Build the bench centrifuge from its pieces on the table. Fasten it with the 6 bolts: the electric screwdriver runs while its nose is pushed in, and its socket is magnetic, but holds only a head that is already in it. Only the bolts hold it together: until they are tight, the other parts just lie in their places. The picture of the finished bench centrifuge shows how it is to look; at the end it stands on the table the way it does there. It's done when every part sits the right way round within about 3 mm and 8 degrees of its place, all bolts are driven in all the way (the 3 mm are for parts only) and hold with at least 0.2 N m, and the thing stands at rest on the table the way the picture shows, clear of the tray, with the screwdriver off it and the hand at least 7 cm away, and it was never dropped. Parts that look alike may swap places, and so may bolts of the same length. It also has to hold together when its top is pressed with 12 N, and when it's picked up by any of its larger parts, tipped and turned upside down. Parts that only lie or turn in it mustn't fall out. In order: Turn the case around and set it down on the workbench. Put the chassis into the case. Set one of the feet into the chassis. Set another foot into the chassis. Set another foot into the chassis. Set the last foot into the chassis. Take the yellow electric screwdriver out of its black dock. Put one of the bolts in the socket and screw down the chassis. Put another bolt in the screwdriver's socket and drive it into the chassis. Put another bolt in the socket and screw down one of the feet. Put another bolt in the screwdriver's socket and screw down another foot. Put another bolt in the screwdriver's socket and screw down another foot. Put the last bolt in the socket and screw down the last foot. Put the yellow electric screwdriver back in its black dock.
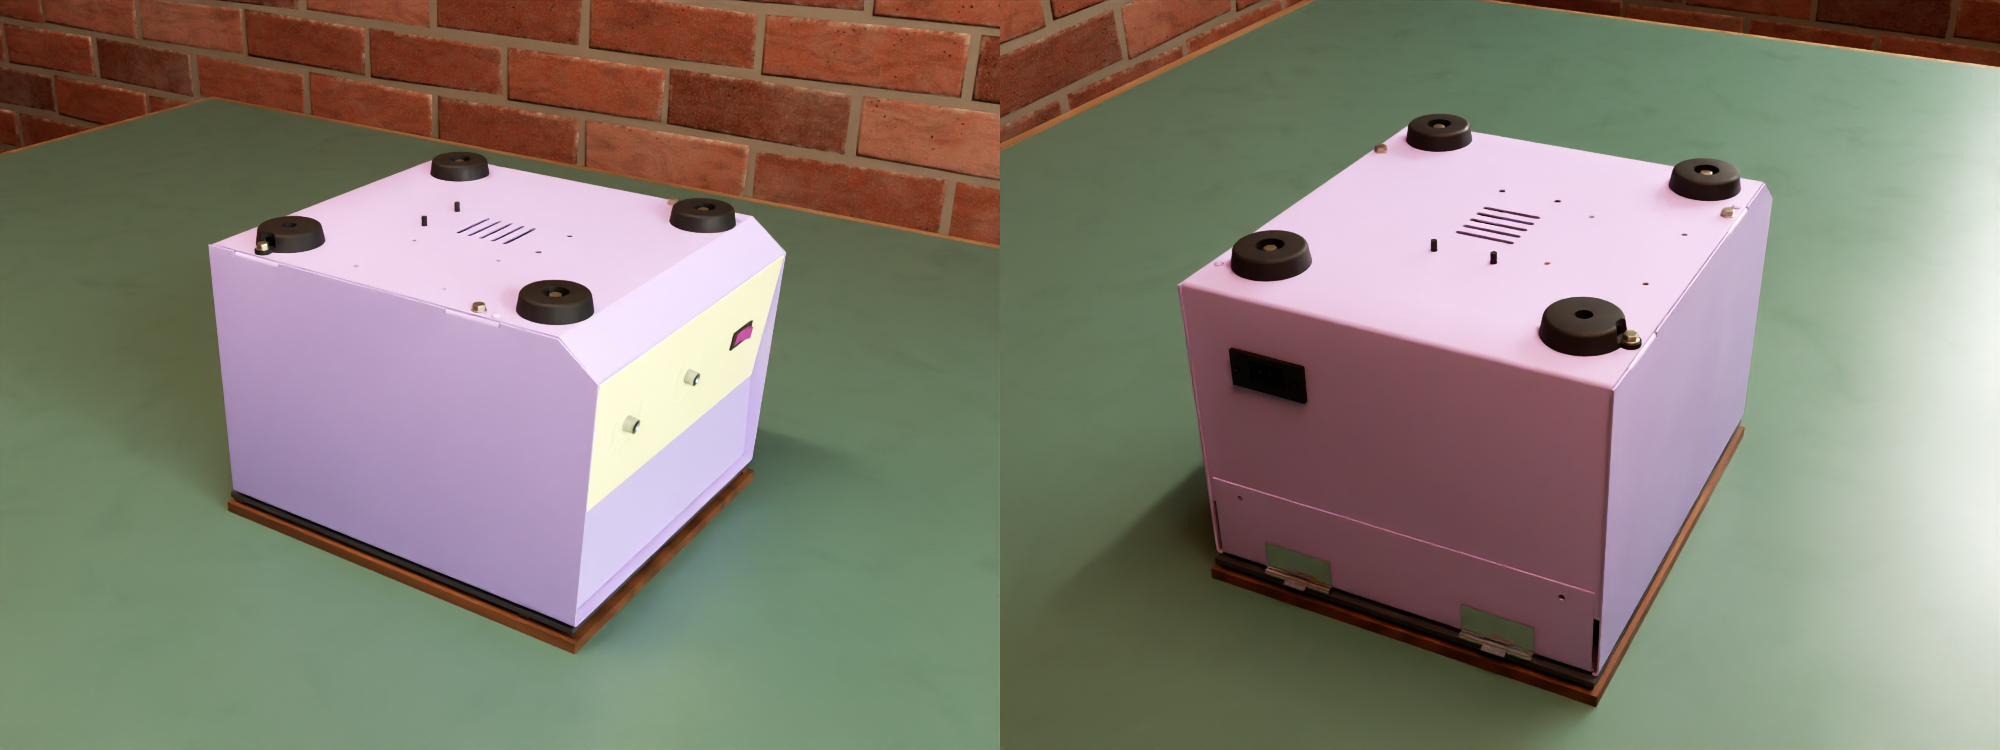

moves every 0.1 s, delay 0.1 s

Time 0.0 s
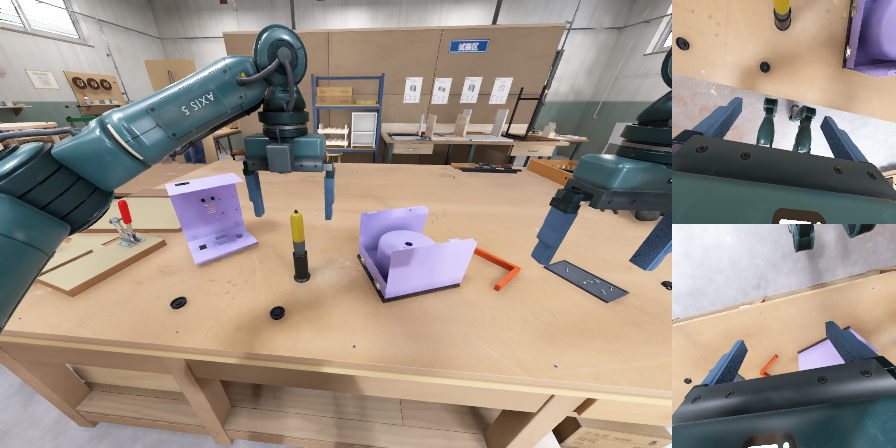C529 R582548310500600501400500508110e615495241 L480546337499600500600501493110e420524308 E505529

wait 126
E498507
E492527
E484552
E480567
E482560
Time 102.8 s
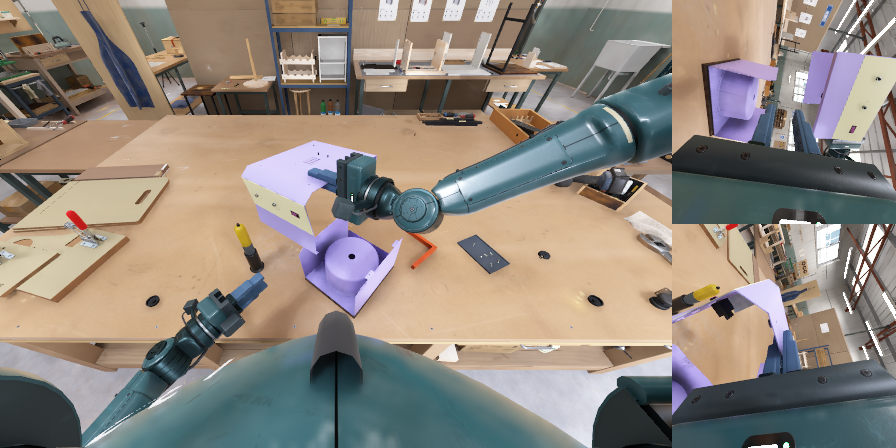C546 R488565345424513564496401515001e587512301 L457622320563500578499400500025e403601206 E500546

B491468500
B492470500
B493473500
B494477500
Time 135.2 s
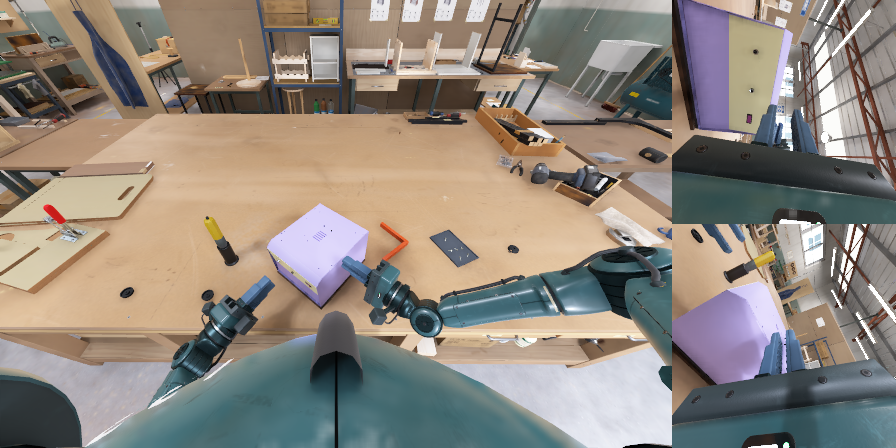C546 R505619332424501565509401512008e604570289 L459626323563483576488402487021e422611211 E500546

R499489500 L500448500
R500489500 L500449499
R500490500 L499451499e474486499
R500491500 L500460499
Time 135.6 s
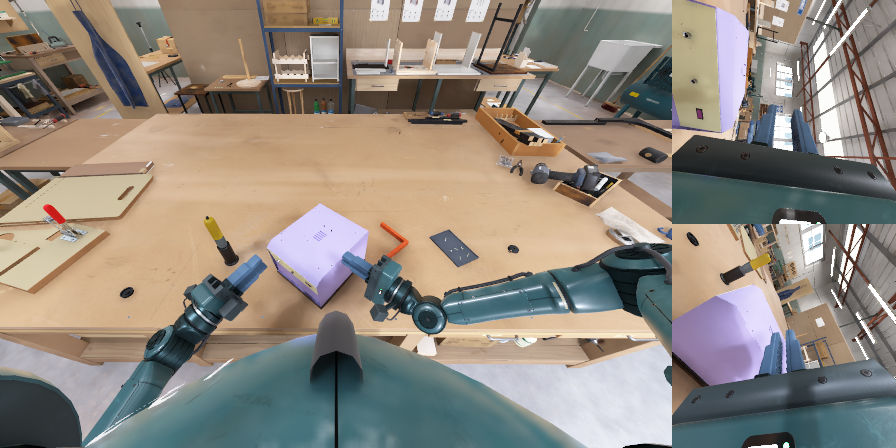C546 R505614332424501565509401512008e606568289 L459604323563483576488401487021e412606207 E500546

R499493500 L501470500
L501484500
hold
hold
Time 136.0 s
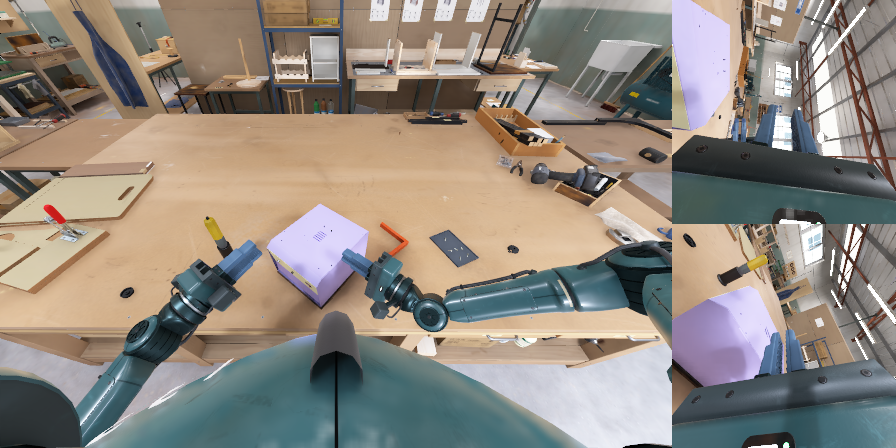C546 R505612332424501565509401512008e607567289 L459594322563483576488401487021e404602208 E500546

hold
hold
hold
B500498500
B501494500
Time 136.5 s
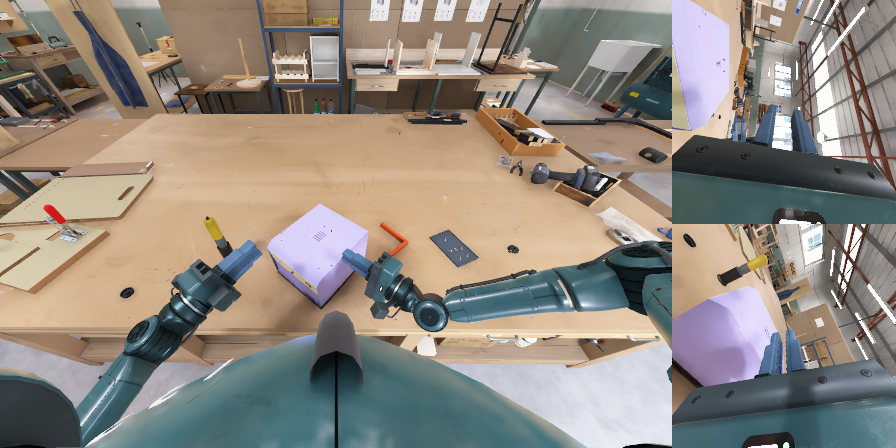C546 R505612332424501565509401512008e607567288 L459594323562483576488402487021e404602207 E500546

B502490500
B503487500
B504483500
B505479500
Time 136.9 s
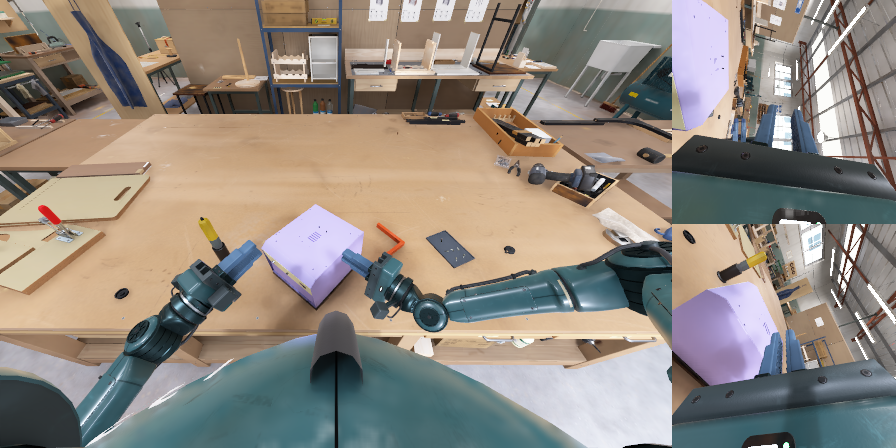C546 R505612332424501565509401512008e606567288 L459594323563482576488402487021e404602207 E500546

R501500500 B505476500
B505473500
B506471499
B507468499
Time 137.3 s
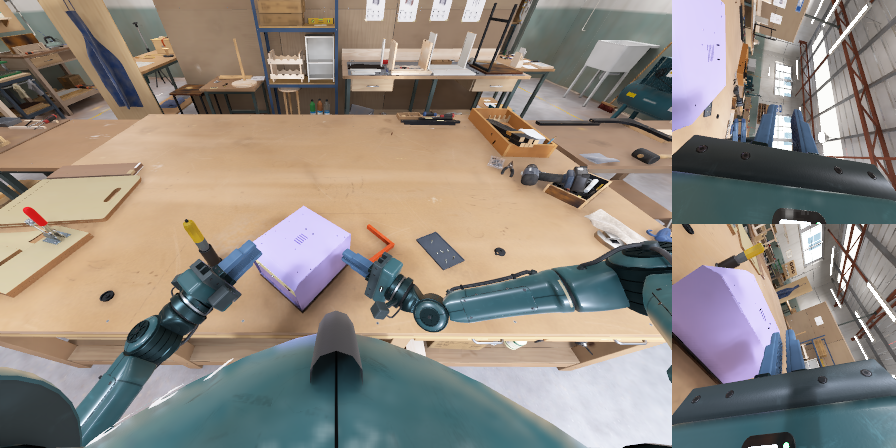C546 R505612332424501565509401512008e606567288 L459594323563482576488402487021e403602207 E500546

B507466500
B508464500
B508463500
B508462500
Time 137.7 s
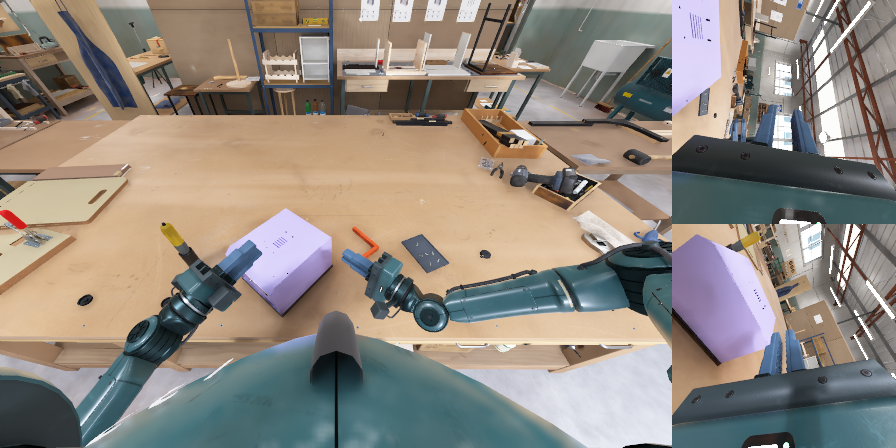C546 R505612332424501565509401512008e605567288 L459594323563482576488402487021e403602207 E500546

B508461500
B508460499
B508460499
B508462500
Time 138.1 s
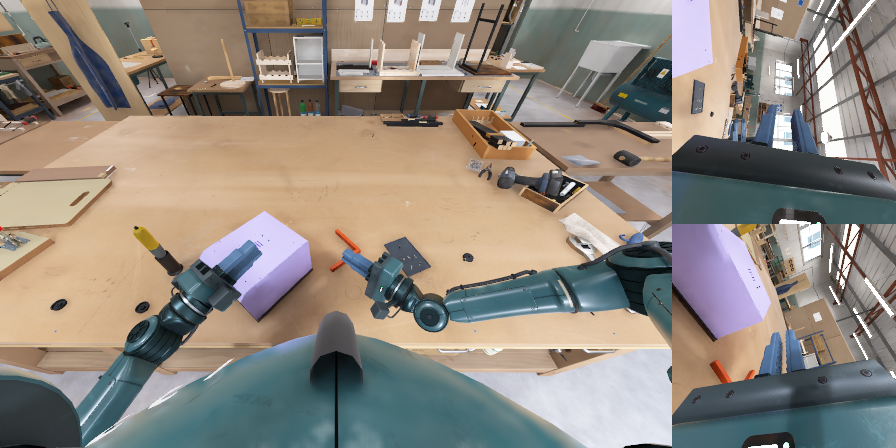C546 R505612332424501565509401512008e605567288 L459594323563483576488402487021e402602207 E500546

B508463500
B508463500
B508464500
B507466500
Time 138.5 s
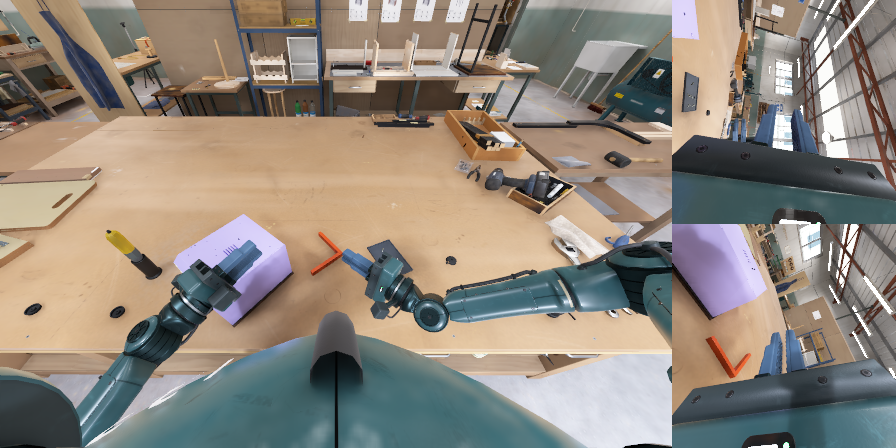C546 R505612332424501565509401512008e605567288 L459594323563482576488402487021e403602207 E500546

B507469500
B506472500
B505475500
B504478499
